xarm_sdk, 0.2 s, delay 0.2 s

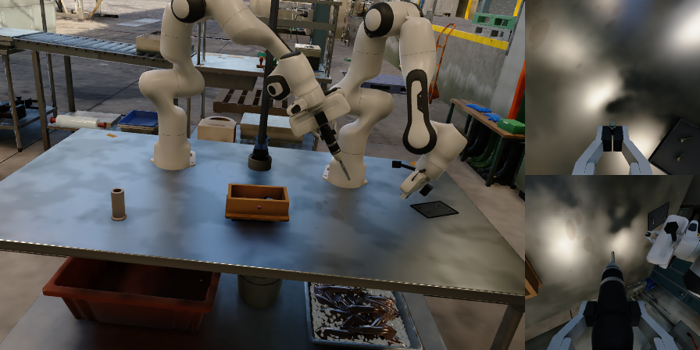R 327 224 1040, 9 53 -84, -11 84 52, 34. L 313 529 839, -8 -41 -91, -80 56 -19, 2. Camera 1668 50 1460, -91 -2 -40, -6 99 9
right.set_servo_cartesian([326.7, 223.8, 1040.3, 148.1, 7.7, -177.0])
right.set_gripper_position(359)
left.set_servo_cartesian([313.1, 529.0, 839.5, -168.2, -22.0, -129.5])
left.set_gripper_position(17)

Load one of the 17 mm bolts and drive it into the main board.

right.set_servo_cartesian([312.9, 271.5, 1024.1, 141.8, 5.3, -183.5])
right.set_gripper_position(259)
left.set_servo_cartesian([332.6, 446.5, 857.5, -173.2, -38.6, -111.5])
left.set_gripper_position(0)
